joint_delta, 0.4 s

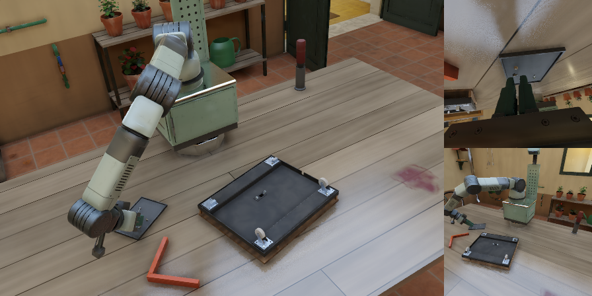R joints 26 81 -37 68 35 88 161, 307 -335 43, -47 51 -72, -74 -67 1, 10. Camera 1191 -469 869, -73 35 -58, 48 87 -9

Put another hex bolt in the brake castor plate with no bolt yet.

R528560513410491566522500
